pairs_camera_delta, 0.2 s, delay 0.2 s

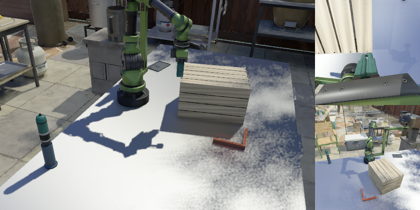R 99 -140 1249, -2 86 51, -2 51 -86, 5. Camera 745, 3 -86 -51

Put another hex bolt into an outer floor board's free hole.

position x=-2 y=+1 z=+0 rotation rx=+0.0 ry=+0.0 rz=+0.1 grip=-5
